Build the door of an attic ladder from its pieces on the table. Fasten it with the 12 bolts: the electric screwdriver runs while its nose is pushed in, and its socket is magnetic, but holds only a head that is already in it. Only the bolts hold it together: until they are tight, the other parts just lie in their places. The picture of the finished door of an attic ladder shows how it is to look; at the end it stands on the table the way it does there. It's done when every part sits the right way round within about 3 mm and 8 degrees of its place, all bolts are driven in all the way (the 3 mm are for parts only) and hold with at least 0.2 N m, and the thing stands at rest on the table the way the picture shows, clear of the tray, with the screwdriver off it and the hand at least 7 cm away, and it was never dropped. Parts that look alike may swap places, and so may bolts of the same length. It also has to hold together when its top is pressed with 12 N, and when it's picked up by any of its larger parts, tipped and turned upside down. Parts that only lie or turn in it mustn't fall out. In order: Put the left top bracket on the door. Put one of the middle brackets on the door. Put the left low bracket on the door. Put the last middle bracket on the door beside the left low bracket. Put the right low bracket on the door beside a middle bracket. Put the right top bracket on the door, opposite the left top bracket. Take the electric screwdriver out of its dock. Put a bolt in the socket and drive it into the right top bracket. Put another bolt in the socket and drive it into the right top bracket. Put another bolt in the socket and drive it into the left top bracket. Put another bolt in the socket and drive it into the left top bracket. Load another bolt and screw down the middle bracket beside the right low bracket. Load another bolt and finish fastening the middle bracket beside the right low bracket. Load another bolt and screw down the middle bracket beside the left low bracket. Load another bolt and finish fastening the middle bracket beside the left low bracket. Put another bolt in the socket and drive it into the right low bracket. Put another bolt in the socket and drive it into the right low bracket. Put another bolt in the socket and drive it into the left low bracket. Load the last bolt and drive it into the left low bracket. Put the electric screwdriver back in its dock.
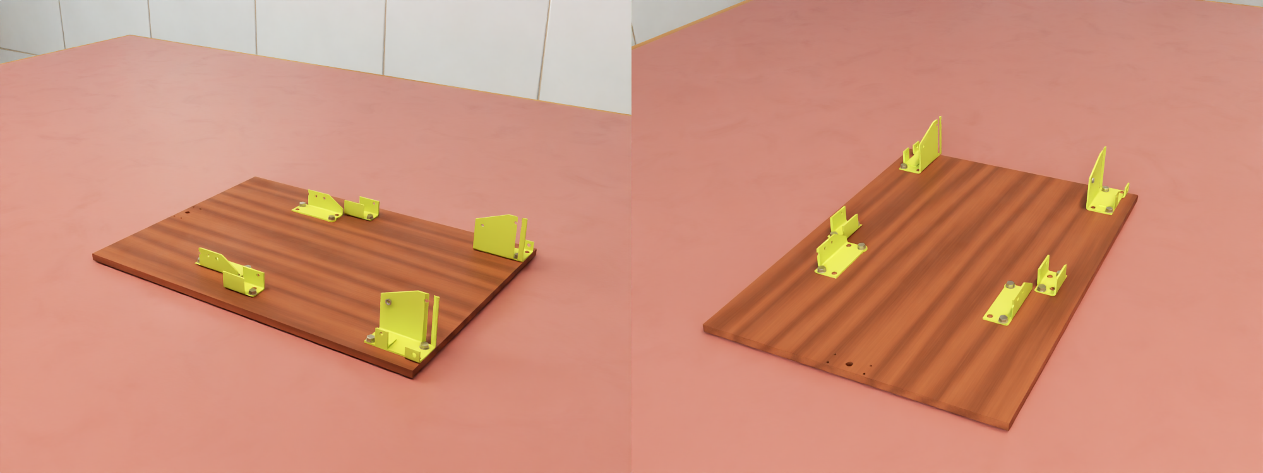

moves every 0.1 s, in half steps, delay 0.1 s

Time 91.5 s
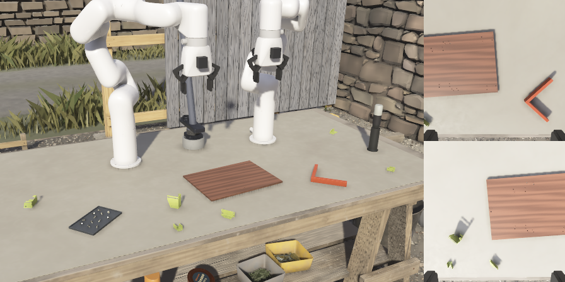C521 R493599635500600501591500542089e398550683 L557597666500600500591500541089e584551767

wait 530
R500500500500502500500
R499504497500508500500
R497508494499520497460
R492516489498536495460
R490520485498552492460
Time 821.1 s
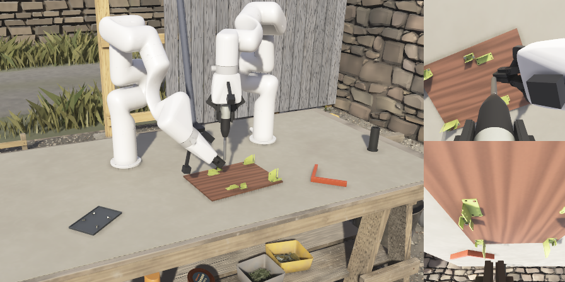C521 R513663627564570531456500590002e430550672 L517622629500600500401500487034e556553729

R500498496501486498500
R499498497500488500500
R501494498 L500500500500502500500
hold
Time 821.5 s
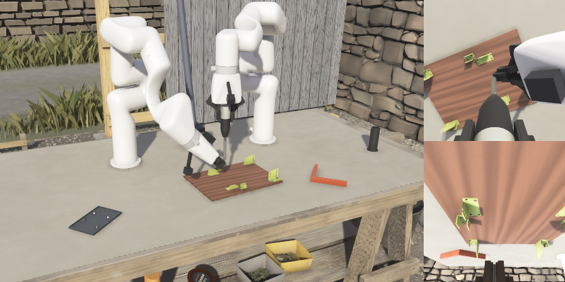C521 R513663627561570536450500586002e432551670 L517621629500600500401500487034e556553729

R500496500501500498500
hold
L500502500
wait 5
R500498500501504498500
R499498502501514498500
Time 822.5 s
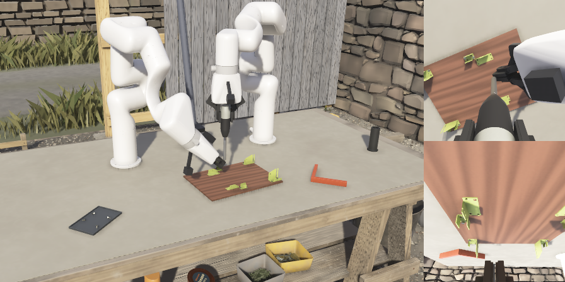C521 R513663627562570535450500587002e431551670 L517621629500600500401500488034e556553729

R498500504500524500500
R497498505500530500500
R496498503500526500500
R497496501
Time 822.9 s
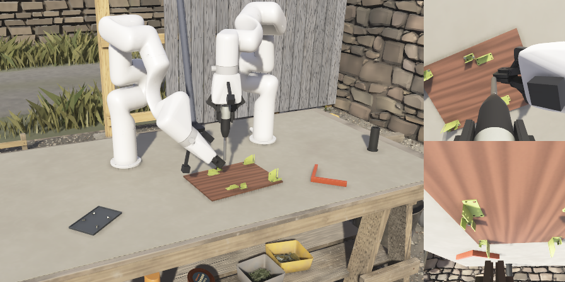C521 R513663628567570524467500594001e428549674 L517622629499600500401499488034e556553729

hold
hold
hold
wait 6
R500496500501496498500
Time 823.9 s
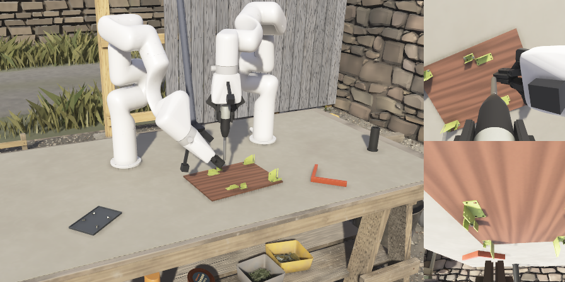C521 R513663628567570523468500595001e428549675 L517622629499600500401499488034e556553729

R501498498501480498500
R501500494501464498500
R501500494501458498500
R500498496500462500500
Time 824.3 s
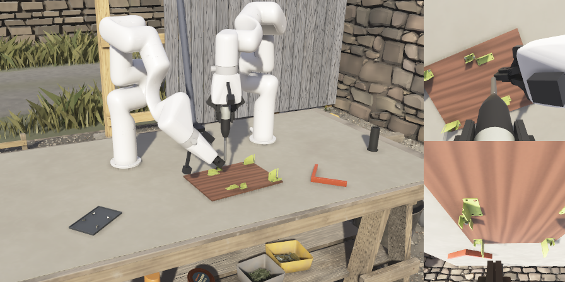C521 R513663627562570536449500586000e432551670 L518623630500600500401500488034e556553729

R501502498500476500500
R501500498
R500500500500500500500 L500498500500500500500
hold
